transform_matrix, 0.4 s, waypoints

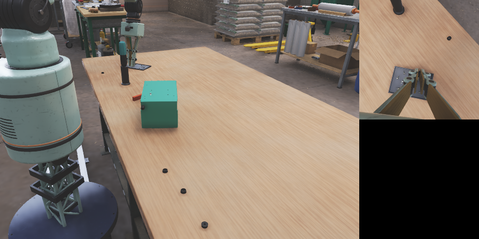R 768 141 34, -21 -2 -98, -10 100 0, 6. Base. Camera -607 -960 538, 78 43 -46, 48 -88 0
matrix: -0.972 -0.097 -0.213 0.768 -0.094 0.995 -0.022 0.141 0.214 -0.002 -0.977 0.034; gripper: 0.006
base: 0.000 0.000 0.000

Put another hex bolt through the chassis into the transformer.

matrix: -0.936 -0.097 -0.338 0.746 -0.092 0.995 -0.032 0.099 0.339 0.001 -0.941 0.074; gripper: 0.007
